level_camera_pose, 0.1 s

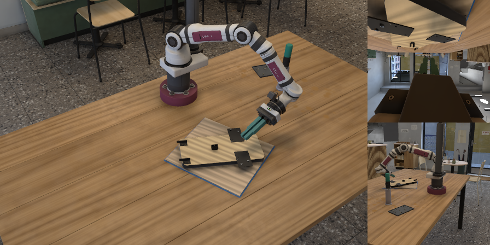R 220 948 1025, -74 41 -53, 56 -7 -83, 6. Camera 1045, 0 65 76, 100 0 0
R555737506426541447556493417006

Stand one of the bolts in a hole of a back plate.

R552743498423536447556499417000
